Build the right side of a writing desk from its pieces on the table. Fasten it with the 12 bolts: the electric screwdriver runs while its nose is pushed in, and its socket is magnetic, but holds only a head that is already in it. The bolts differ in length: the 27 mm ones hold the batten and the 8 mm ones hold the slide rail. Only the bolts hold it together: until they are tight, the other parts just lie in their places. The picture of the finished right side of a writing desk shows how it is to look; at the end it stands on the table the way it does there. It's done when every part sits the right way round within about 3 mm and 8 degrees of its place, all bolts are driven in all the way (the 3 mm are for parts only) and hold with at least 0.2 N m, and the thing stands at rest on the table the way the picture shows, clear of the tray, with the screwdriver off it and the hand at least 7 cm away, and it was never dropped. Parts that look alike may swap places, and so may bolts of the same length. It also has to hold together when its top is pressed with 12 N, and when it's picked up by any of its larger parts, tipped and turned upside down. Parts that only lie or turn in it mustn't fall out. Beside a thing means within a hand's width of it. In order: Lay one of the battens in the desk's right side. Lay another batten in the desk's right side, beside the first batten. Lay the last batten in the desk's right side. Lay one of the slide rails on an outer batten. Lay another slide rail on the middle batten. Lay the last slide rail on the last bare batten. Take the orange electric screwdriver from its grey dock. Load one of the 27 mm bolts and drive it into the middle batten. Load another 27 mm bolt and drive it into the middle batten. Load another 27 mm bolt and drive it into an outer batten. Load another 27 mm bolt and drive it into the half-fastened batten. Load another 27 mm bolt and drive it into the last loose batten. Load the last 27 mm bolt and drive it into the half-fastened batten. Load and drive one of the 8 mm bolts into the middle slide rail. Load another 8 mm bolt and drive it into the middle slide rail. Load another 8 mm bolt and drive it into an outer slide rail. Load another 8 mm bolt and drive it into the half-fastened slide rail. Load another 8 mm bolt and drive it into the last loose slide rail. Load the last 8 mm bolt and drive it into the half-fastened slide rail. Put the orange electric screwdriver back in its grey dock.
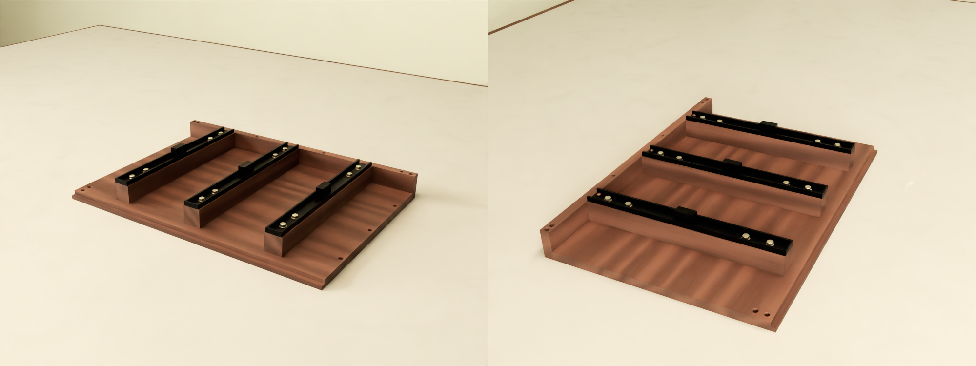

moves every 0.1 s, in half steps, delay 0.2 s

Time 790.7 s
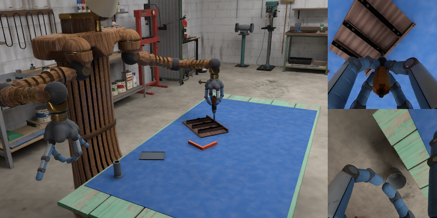C519 R399639512500600500594500465006t500487663i636500666m500513663r354500657e318586575 L585667764501600497475503597024t500521679i522502678m503477679r480498678e519612846

L501506507499500501500t504472482
L506500516493500507500t504472482m498538475r526502484
L509496519488500508500t504472482i469498482
L505498514t504472481i469498481
L498500504501500499500t504472482
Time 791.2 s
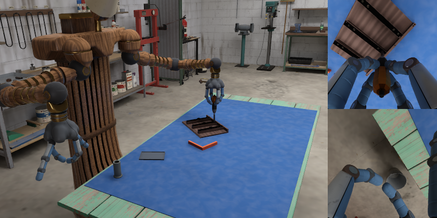C519 R399639512500600500594500465006t500487663i636500666m500513663r354500657e318586575 L586666766498600493475506597024t500521679i522501678m502477679r480499678e518612847

L492498491509500495500t504472481
L488496484513498493500t504471481e517482489
L492488491t504471481
L497480500t504472481m499538474
L497470503t504472481
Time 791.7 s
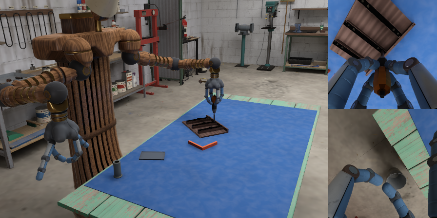C519 R399639512500600500594500465006t500487663i636500666m500513663r354500657e318586575 L585666764501600497475503597024t500521679i522500678m500477679r479500678e519611847

L499472501t504472482
L499482501t504472482i470501482m501538474
L499494501t504472482
Lt504472482
Lt504472482
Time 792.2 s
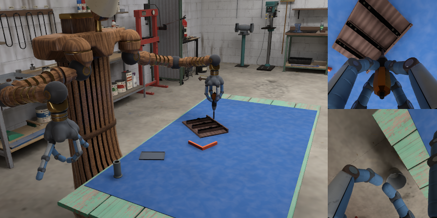C519 R399639512500600500594500465006t500487663i636500666m500513663r354500657e318586575 L585661765501600497474503597024t500520679i521499678m499476679r479500679e520608847

Lt504472482
Lt504472482i470501481r527500483
Lt504472482
Lt504472482
Lt503472482m502538474
Lt503472482
Lt503472482
Lt503472482r527500483
Lt503472482
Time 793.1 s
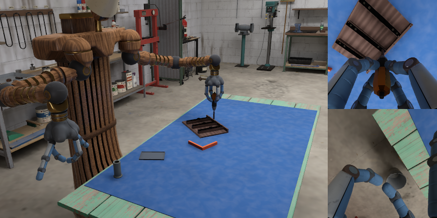C519 R399639512500600500594500465006t500487663i636500666m500513663r354500657e318586575 L585661765501600498474503597024t500520679i521499678m499476679r479500679e520608846

Lt503472482
Lt503472482
Lt503472482i470501481
Lt503472482
Lt503472482
Lt503472482
Lt503472482
Lt503472482
Lt503472482
Lt503472482
Lt503472482r527499483
Lt503472482
Lt503472483
Lt503472483
Lt503472482
